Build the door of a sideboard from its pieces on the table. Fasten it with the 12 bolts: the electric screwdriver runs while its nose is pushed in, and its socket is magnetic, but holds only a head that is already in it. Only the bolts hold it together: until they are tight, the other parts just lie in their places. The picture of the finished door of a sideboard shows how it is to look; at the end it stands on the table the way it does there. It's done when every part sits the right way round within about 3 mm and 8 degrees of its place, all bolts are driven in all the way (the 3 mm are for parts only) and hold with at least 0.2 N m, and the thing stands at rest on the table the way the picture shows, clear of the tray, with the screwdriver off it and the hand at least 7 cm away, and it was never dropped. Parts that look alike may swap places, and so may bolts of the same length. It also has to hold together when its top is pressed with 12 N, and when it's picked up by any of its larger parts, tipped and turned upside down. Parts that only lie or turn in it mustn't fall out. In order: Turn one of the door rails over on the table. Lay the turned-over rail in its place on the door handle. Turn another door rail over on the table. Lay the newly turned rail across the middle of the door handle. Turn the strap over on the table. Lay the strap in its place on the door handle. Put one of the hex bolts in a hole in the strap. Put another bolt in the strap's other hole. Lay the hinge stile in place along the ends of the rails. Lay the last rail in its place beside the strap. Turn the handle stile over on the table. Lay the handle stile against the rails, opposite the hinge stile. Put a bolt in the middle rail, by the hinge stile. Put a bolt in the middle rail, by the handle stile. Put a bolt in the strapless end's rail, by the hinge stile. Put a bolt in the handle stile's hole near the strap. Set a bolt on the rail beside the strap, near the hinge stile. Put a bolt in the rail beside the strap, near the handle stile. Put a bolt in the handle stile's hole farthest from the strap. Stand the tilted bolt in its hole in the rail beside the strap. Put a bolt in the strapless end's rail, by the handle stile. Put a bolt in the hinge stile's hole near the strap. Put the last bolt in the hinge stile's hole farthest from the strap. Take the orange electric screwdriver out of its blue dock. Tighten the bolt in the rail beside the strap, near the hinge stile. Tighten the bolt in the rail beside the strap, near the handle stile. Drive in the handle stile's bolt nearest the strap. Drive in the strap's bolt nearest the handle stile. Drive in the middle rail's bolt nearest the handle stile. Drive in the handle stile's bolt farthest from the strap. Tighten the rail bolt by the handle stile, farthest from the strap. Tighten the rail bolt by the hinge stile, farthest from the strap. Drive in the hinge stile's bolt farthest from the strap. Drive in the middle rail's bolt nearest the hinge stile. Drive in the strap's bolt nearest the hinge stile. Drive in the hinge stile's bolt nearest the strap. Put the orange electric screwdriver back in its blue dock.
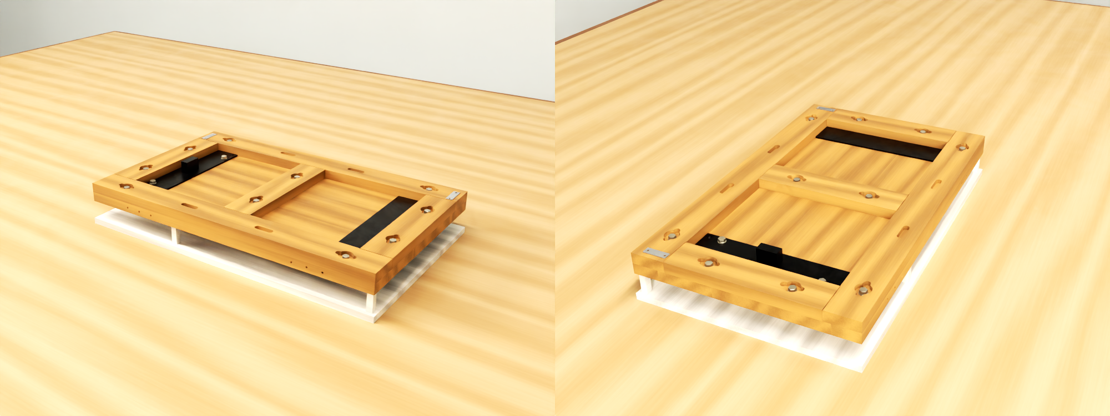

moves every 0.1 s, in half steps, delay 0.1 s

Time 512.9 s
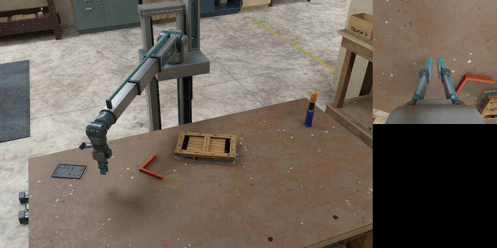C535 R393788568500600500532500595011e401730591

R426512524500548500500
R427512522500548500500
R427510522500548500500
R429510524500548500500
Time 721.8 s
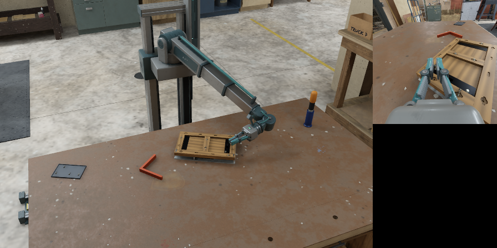C535 R551787617414516452451501587006e584770662

R504526499
hold
R500502500
hold
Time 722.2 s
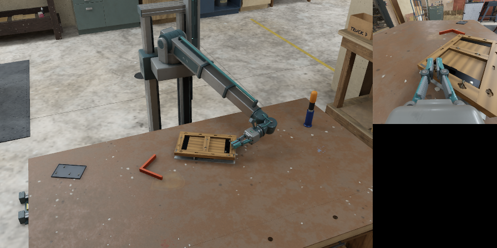C535 R553792617415516450450500586006e585775663

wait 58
R500504500
R498510501501500502500
R497516503
R497516503
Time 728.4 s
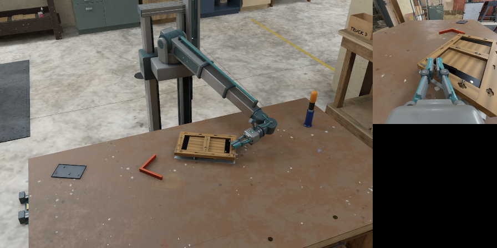C535 R553792617415516450450499586006e585775663

R498512501
R500508500
hold
hold
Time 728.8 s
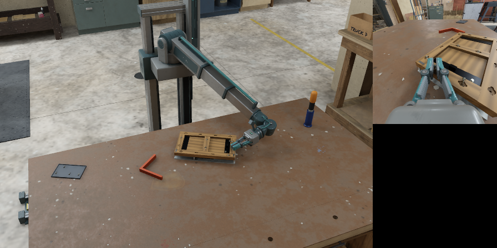C535 R553794617415516450450499586006e585778663

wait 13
R500502500
R502504499
hold
R502502499500500500515
R500500500500500500507
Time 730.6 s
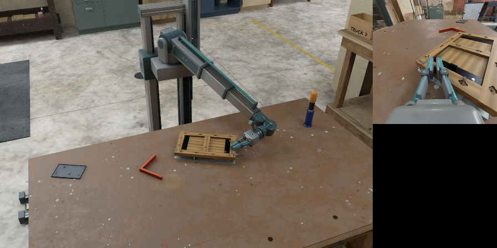C535 R553795617415516450450499586006e585778663

hold
hold
hold
hold
